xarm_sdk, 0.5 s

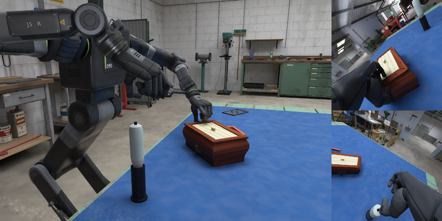R 384 -335 278, -4 26 -97, 99 17 0, 20, tips 17 23 106, 17 71 108, 7 44 74, -10 40 67, -21 39 60. L 417 121 85, 23 -23 -95, -63 71 -33, 16, tips 17 -25 107, 17 -69 107, 6 -43 73, -10 -41 63, -21 -40 57. Base. Camera 649 -895 401, -35 91 -24, 93 36 -1
right.set_servo_cartesian([383.8, -335.3, 278.2, 179.8, -15.0, 99.6])
right.set_gripper_position(176)
right.move_thumb(16.5, 22.7, 106.4)
right.move_index(16.7, 71.2, 107.8)
right.move_middle(6.5, 43.8, 74.3)
right.move_ring(-9.8, 39.8, 66.5)
right.move_little(-21.5, 38.8, 59.7)
left.set_servo_cartesian([417.0, 120.7, 85.2, -160.9, 0.9, -138.0])
left.set_gripper_position(144)
left.move_thumb(16.8, -24.9, 106.6)
left.move_index(17.0, -69.0, 107.4)
left.move_middle(6.2, -43.3, 73.3)
left.move_ring(-10.0, -40.8, 62.8)
left.move_little(-21.2, -39.5, 57.2)
base.move(0.0, 0.0, 0.0)

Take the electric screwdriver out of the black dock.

right.set_servo_cartesian([383.7, -335.2, 278.2, 179.8, -15.0, 99.6])
right.set_gripper_position(179)
right.move_thumb(16.4, 22.7, 106.4)
right.move_index(16.7, 71.6, 107.7)
right.move_middle(6.5, 44.0, 73.7)
right.move_little(-21.0, 38.9, 59.1)
left.set_servo_cartesian([418.1, 124.6, 101.6, -160.9, 0.9, -138.0])
left.set_gripper_position(146)
left.move_thumb(16.8, -25.0, 106.6)
left.move_index(16.8, -69.0, 107.3)
left.move_middle(6.2, -43.5, 73.9)
left.move_ring(-10.0, -39.8, 65.8)
left.move_little(-21.3, -39.5, 59.2)
base.move(0.0, -0.1, 0.0)
